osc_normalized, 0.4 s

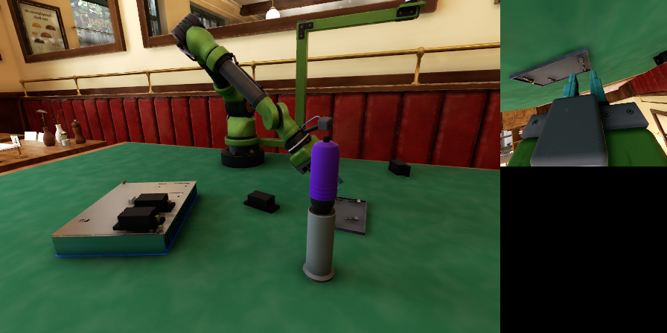R 246 367 50, -7 67 -74, -99 7 16, 24. Camera 831 410 283, -86 -40 -31, -40 91 -4

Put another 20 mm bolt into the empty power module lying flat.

[-0.020, 0.005, -0.084, 0.013, 0.006, 0.033, 0.64]
